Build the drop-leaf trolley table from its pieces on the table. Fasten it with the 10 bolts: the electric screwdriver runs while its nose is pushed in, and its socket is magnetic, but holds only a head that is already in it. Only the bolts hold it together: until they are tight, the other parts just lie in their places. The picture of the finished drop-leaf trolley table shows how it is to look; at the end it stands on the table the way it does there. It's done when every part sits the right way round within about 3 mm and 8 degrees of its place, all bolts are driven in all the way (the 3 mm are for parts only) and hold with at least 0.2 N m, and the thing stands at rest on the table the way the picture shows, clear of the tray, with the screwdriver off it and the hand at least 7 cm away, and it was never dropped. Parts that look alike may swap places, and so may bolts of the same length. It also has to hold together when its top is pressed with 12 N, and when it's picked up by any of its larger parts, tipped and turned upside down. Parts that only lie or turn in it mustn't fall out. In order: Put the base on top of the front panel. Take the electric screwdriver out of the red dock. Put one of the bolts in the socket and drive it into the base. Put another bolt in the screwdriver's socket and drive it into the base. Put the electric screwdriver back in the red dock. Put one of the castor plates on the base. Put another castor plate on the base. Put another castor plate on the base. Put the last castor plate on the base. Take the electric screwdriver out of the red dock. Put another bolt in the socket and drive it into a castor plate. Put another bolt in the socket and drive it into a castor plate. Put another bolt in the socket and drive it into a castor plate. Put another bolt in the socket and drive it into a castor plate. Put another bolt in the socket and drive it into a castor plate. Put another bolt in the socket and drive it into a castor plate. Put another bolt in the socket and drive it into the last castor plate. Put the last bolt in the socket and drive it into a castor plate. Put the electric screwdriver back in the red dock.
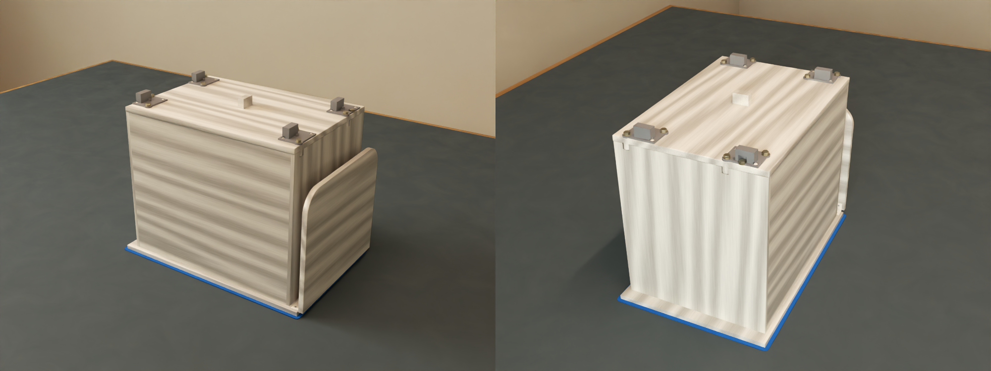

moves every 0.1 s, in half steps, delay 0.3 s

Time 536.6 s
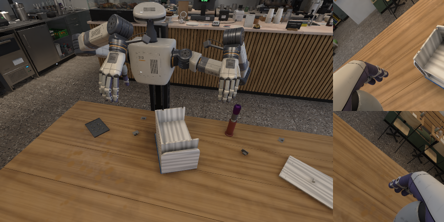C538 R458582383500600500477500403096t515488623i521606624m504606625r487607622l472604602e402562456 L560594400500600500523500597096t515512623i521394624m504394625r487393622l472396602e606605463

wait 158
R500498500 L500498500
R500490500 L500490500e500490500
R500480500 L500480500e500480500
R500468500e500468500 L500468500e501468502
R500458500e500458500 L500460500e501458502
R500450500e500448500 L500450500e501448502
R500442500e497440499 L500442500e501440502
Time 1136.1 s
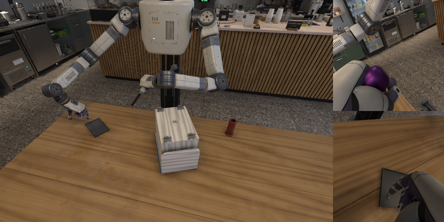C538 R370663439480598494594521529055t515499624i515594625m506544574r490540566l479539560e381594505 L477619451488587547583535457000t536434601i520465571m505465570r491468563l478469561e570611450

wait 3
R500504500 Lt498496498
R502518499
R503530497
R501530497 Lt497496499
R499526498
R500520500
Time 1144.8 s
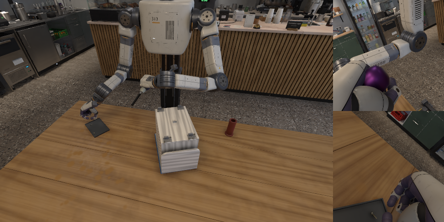C538 R384667440493599491400494504003t518534606i518560608m507544574r491540566l479539560e427626526 L477619451488587547583535457000t536434601i520465571m505465570r491468563l478469561e570611450

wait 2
Ll498489487
Lt498496498
hold
Ll499489488
hold
R499510498 Lt498496498
R499524494 Lm501490486
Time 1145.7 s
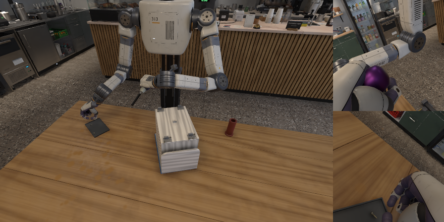C538 R384667440493599491400494506003t518534606i518560608m507544574r491540566l479539560e427626525 L477619451488587547583535457000t537434601i520465571m506465570r491468563l478469561e570611450

R499532494 Ll499489487
R500534496
R501532497
R502526499
R500516500
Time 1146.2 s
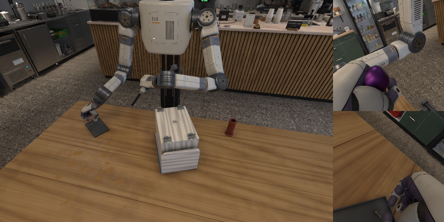C538 R384672439493599491400493506003t518534606i518560608m507544574r491540566l479539560e427626524 L477619451488587547583535457000t537435601i520465571m505465570r491468563l478469561e570611450

Ll500489487
hold
hold
hold
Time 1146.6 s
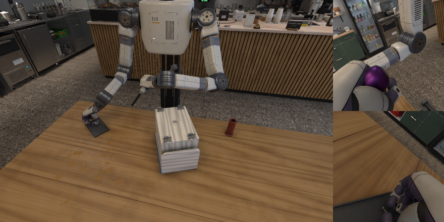C538 R384676438493599491400494506003t518534606i518560608m507544574r491540566l479539560e428626524 L477619451488587547583535457000t537435601i520465571m505465570r491468563l478469561e570611450

R500502500
R500508500 Lt497496498
R500512500
R500512500 Ll499489488
R500508500
R500508500t500500501
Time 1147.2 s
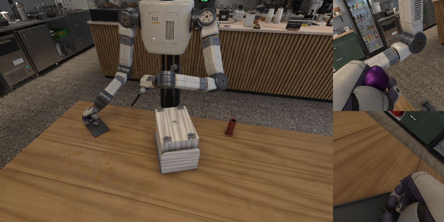C538 R384677438493599491400494506003t518534606i518560608m507544574r491540566l479539560e428626524 L477619451488587547583535457000t536435601i520465571m505465570r491468563l479469561e570611450

R500506500
R498504501t500499502
Lm501489487
Rt500498503
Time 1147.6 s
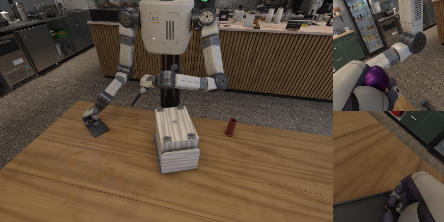C538 R384678438493599491400494506002t517535605i518560608m507544574r491540566l479539560e428626523 L477619451488587547583535457000t536435601i520465571m505465570r491468563l478469561e570611450

Rt500500501i500499500
Rt500502500i500497499m500500499r500500498l500501498
Rt501504499i501495498m500500497r500500497l500500497 Li501493483
Rt501506498i501495498l501500497 Lt498495498
Ri501496498m500500497r500500497l501500497
Rt500503499i500497499m500500497r500500497
Rt500500501i500500501m500500497l500500498
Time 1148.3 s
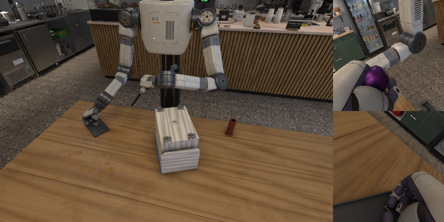C538 R384678438493599491400494506000t518537605i519556606m507544572r491540564l479539558e428626523 L477619451488587547583535457000t536435602i520464571m505465570r491468563l478469561e570611450

R500502500i500499500m500500497r499500497l500500498
R500504500t500502501i500498500m500500497
Rt500503500i501497499m500500497r500501498l500501498
Rm500500497r500501498
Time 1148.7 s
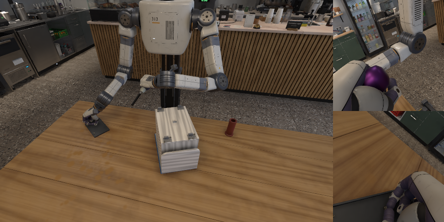C538 R384678438493599491400494506000t518540604i519554606m507544568r491540561l479539555e428626523 L477619451488587547583535457000t536435602i519464571m505465570r491468563l478469561e570611450

Rt500502500i500497499m500501498l500501498
Rt500501500i500498499r499501499l500501499
Rm500500501l500501500
Rm500500502r500501501l500500501 Lt497495496i502493482
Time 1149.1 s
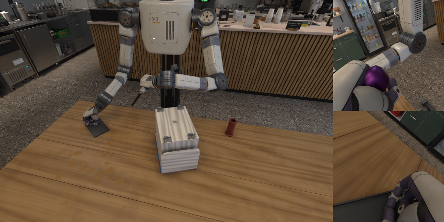C538 R384678438493599491400493506000t518541604i520554606m507544565r490541558l479540553e428626523 L477619451488587547583535457000t536435602i519464571m505465570r491468563l478469561e570611450

Rl500500502
Rm500500502
Rr500500501
hold
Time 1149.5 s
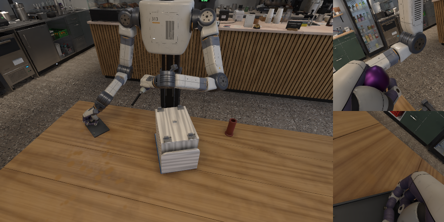C538 R384678438493599491400493506000t518541604i519554606m507545566r490542559l478541554e428626523 L477619451488587547583535457000t536434601i520465571m505465570r491468563l478469561e570611450

hold
Lt498496498l499489488
Lr498490493
R501502502m500500501r500500501l501499501 Lm502490486
R501498502m500499502
R500492500r500499502
R500488500l500500501
R500484500
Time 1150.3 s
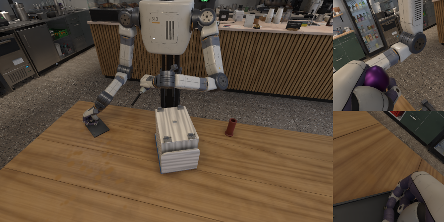C538 R384678438493599491400493506000t518541604i519554607m507544568r490542560l479540555e428626523 L477619451488587547583535457000t536434601i520464571m506465570r490468564l478469561e570611450

R500484500t500502499i500497499 Lt498496498r499490492
R500488500t500503499
Ri500496498r500501499l500500499
Rt501505498i501495498m500501499
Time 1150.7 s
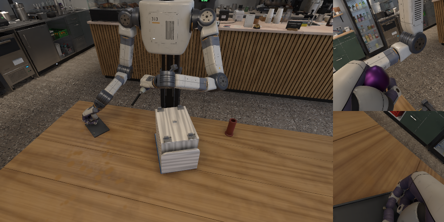C538 R384676438493599491400494506000t518540605i519554606m507543569r490541561l479540556e428626524 L477619451488587547583535457000t536435601i520464571m506465570r490468564l478469561e570611450

Rt501506497i501494497r500501498
Rm500501498l501500499 Lm501490486
Rt501507496i501493496
R500494500t501508496r500500499l500501499
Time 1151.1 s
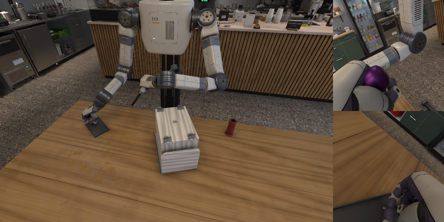C538 R384675438493599491400494506000t518541605i519553607m507544568r490542560l478540555e428626524 L477619451488587547583535457000t536435601i520465571m506465570r491468564l478469561e570611450

R500482500t501509495i502492495m500500499r500500498l500501499
R500472500500498500500i502491495m500500498l500501499 Ll499489487
R500466500499492498500t501510494l500500499
R502468499500486496500i500490494r500501499l500500499
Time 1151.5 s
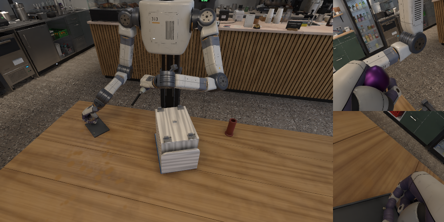C538 R384674438493599491400493506000t518541605i519553607m507544566r490542559l478541554e428626524 L477619451488587547583535457000t536435601i520465571m505465570r491468564l478469561e570611450

R506472498500478496500t502511493m500500499l500500499
R509476496500472496500i501489493m500500499r499501498l500501499
R516478491499470494500m500501498l500501499
R521478489499470494500e473492518
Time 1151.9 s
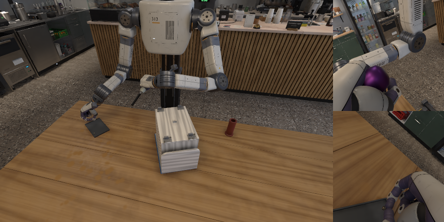C538 R385667438496599491400495497000t517541606i519553607m507544565r490543557l478541552e426626526 L477619451488587547583535457000t536435601i520465571m505465570r491468564l478469561e570611450

R525480487499470494500 Lr499491492
R527480486499468494500
R530482483497468493500
R533484481498470494500
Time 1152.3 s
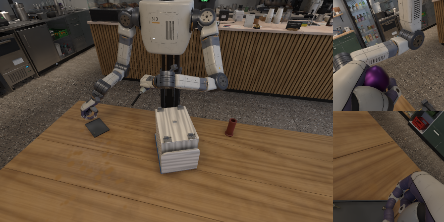C538 R389663436501600491403499476000t518541606i519553607m507545563r489543556l478542551e421624530 L477619451488587547583535457000t536435601i520465571m505465570r491468564l478469561e570611450

R535484481499470494500
R538482482499470494500
R535482481499470494500t502512493
R535482481499470494500
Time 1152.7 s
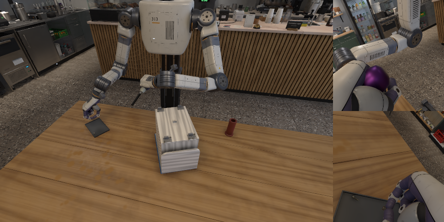C538 R396660432508599491410503456000t518541606i519553607m507545563r489543556l478542551e418623531 L477619451488587547583535457000t536435601i520465571m505465570r491468563l478469561e570611450

R535482481499468494500
R533484481499468492500
R532484482499470492500
R530482483498470494500
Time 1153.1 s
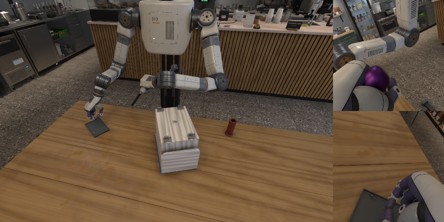C538 R403656428513599493422506438000t518541606i519553608m507545563r489543556l478542551e414622530 L477619451488587547583535457000t536435601i520465571m505465570r491468563l478469561e570611450

R528482484498470494500
R526482485499470494500e469484489
R526480485499470494500
R526480485499470494500
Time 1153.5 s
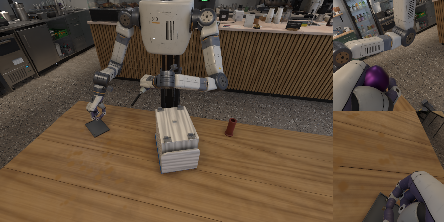C538 R409653425519598495437509423000t518541606i519553608m507545563r489543556l478542551e410620528 L477619451488587547583535457000t536435601i520465571m505465570r491468563l478469561e570611450

R529480486499468494500
R528480484499468494500 Lr499490492
R526480485499470492500
R526482485499470492500
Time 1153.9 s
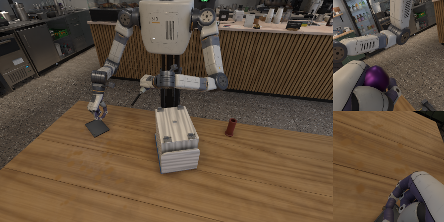C538 R415649422523597500456511411000t518541606i519553608m507545563r489543556l478542551e405617525 L477619451488587547583535457000t536435601i520465571m505465570r491468563l478469561e570610450

R528482484499470494500t503512492i502490493
R528480484499470494500 Lt497495498
R528480484499470494500
R528480484499470494500
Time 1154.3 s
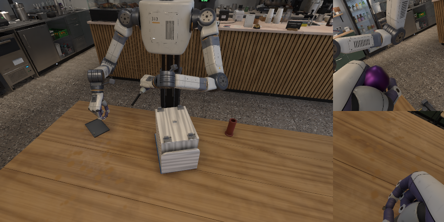C538 R421645419527596505476512404000t518541606i519553608m507545563r489543556l478542551e401615520 L477619451488587547583535457000t536435601i520465571m505465570r491468563l478469561e570610450

R528480484498470494500
R528480484498468494500
R529480486499468494500
R528480484499470494500
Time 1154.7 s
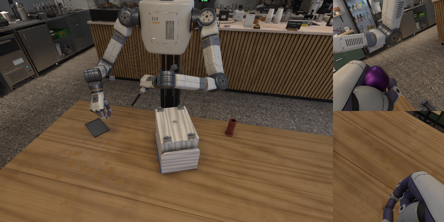C538 R427641416529595510497512401000t519541606i519553607m507545563r489543556l478542551e399613514 L477619451488587547583535457000t536435602i520465571m505465570r491468563l478469561e570610450

R530482483499470494500 Lm502489487
R530480483499470492500
R532478482499470494500
R532480482499470494500
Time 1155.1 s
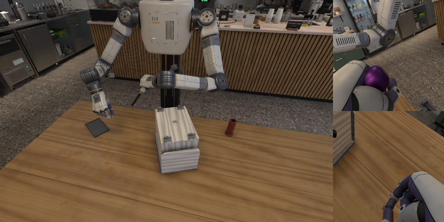C538 R432637413530594516519511402000t519541606i519553607m507545563r489543556l478542551e398611507 L477619451488587547583535457000t536435602i520465571m505465570r491468563l478469561e570610450

R533480480499470494500
R533480481499470494500i502490494
R535478481499470494500 Lt498495496
R535478481499470494500
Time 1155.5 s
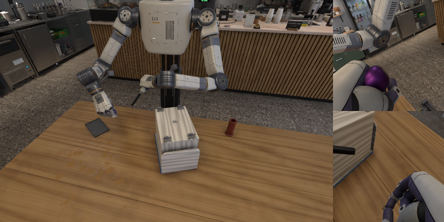C538 R439633410530593523540509409000t519541606i519553607m507545563r489543556l478542551e399609498 L477619451488587547583535457000t536435602i520464571m506465570r491468563l478469561e570610450

R533478481499470494500t501512492 Lm501490487
R532480482499470494500
R532480482498470494500
R532480484498470494500
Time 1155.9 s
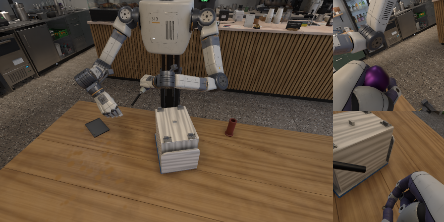C538 R446629406529592528558507419000t519541606i520553607m507545563r489543556l478542551e402606488 L477619451488587547583535457000t536434601i520465571m506465570r491468563l478469561e570610450

R530482485499470494500
R527482486499470494500 Lt498496498
R521484489500470496500 Li501493483
R518486492500474496500
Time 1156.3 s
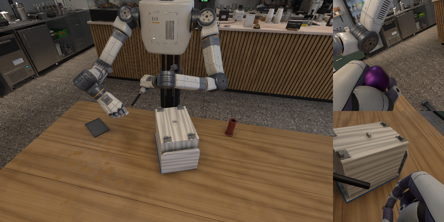C538 R452625403526591533574503433000t519541606i520553607m507545563r489543556l478542551e406602478 L477619451488587547583535457000t536434601i520465571m506465570r491468563l478469561e570610450

R513488495498478496500
R511490500498482496500
R510490509
R511490515499496498500
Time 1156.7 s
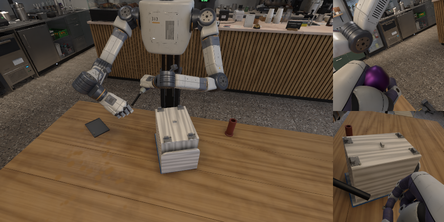C538 R456622401522590538586501448000t519541606i520553607m507545563r489543556l478542551e410599471 L477619451488587547583535457000t536434601i520464571m506465570r491468563l478469561e570610450

R511492521500498500500
R510494519 Lt497496498m501490486
R505498513
R502498504
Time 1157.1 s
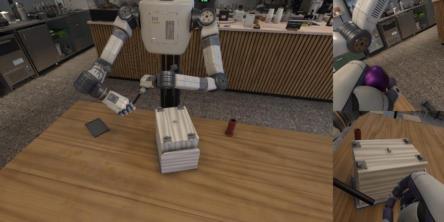C538 R458620404521590538588500453000t519541606i520553607m507545563r489543556l478542551e410599471 L477619451488587547583535457000t536434601i520464571m506465570r491468563l478469561e570610450

hold
hold
hold
hold
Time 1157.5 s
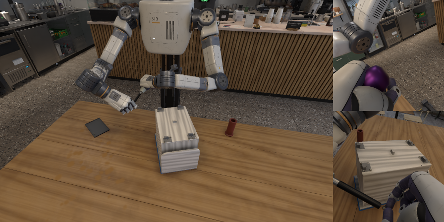C538 R458620405521590538588500453000t519541606i520553607m507545563r489543556l478542551e410599472 L477619451488587547583535457000t536434601i519464571m505465570r491468563l478469561e570610450

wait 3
R502500504 Li502493482
hold
R501500506 Lt498496498r498490493
R501500506
R502500506
R503498503
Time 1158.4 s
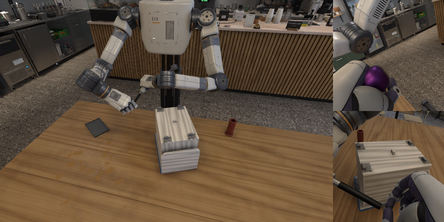C538 R459620406521590539588500453000t519541606i520553607m507545563r489543556l478542551e410600472 L477619451488587547583535457000t536435601i520465571m505465570r491468563l478469561e570610450

R503500501
R503502503
Lr499490492
R501500502
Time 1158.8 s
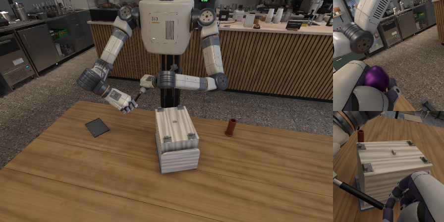C538 R459620406521590538588500453000t519541606i520553607m507545563r489543556l478542551e409600473 L477619451488587547583535457000t536435602i520465571m505465570r490468564l478469561e570611450

R496496502
R496492500
hold
R502496499 L502500499500500500500
R504500500 L502500499
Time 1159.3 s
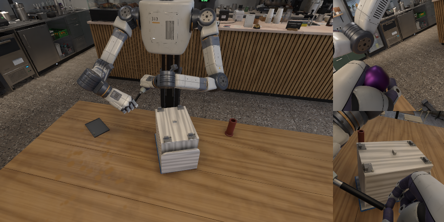C538 R459620407521590539588500453000t519541606i520553608m507545563r489543556l478542551e409600473 L477619451488587547583535457000t536435602i520465571m505465570r491468564l478469561e570610450

R506504499 Lm502489487l500489488
R501504502
R495502504
R497498503
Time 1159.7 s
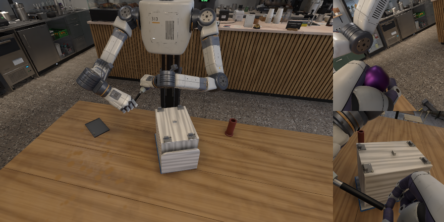C538 R459619406521590539588500453000t518541606i520553608m507545563r489543556l478542551e410600472 L477619451488588547583535456000t536435602i520465571m505465570r491468564l478469561e570610450

R501496502
R504498505
R506498508
R507498512 Ll499489487
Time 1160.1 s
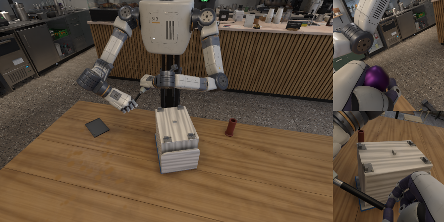C538 R459619407521590539588500453000t518541606i520553608m507545563r489543556l478542551e409600473 L477619451488587547583535456000t536435602i520464571m506465570r491468564l479469561e570610450

R508498514
R507500512
Lm501490486
hold
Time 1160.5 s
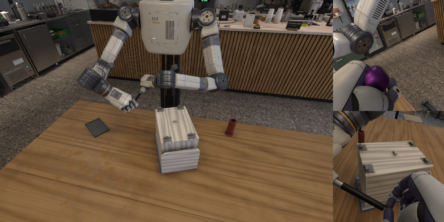C538 R460619408521590538588500453000t518541606i520553608m507545563r489543556l478542551e409601474 L477619451488588547583535456000t536435602i520464571m506465570r491468564l479469561e571611450

R504502505
R500504500t503512492 L498498494
R498504496
R498502494 Lt498495497
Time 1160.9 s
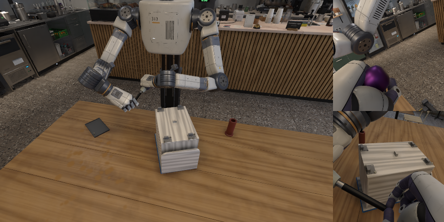C538 R460619408521590538588500453000t518541606i520553608m507545563r489543556l478542551e409601474 L477619451487588547583535456000t536435602i520464571m506465570r491468564l478469561e571611450

R498502494
hold
Lr499491492
hold
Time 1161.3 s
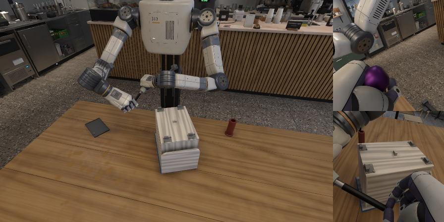C538 R459619407521590539588500453000t518541606i520553608m507545563r489543556l478542551e409600473 L477619451488587547583535456000t536435602i520464571m506465570r491468564l478469561e570610450

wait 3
Rt502511493i501491495
Rt501505497i500496498
Rt500499500i500501500
Rt500497500i500503500
Rt500496500i500503500
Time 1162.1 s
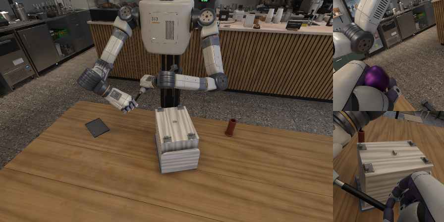C538 R459620407521590538588500453000t518541606i520553608m507545563r489543556l478542551e409600473 L477619451488587547583535456000t536435601i520464571m506465570r491468563l478469561e570610450

Rt500497500i500503500m500500501r500500501l500500501
Rt500497500i499502500m500499505r501498503l501498503
Rt500496500i499504500m500498507r500498506l501497505 Ll498489488
Rm499498507r500499504l500499504
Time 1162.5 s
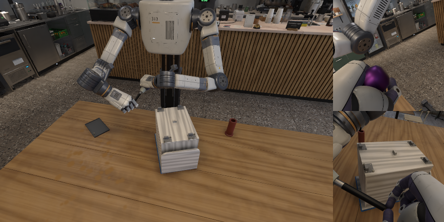C538 R459620407521590539588500453000t518538606i520556608m507545563r489543556l478542551e409600473 L477619451488587548583535457000t536435601i520464571m506465570r491468563l478469561e570610450

Rm499500506r500500502l500500502
Rm500500505r500500502l500500502
R499500498m500500502 Ll499489488
R498500496m500500502r500500502
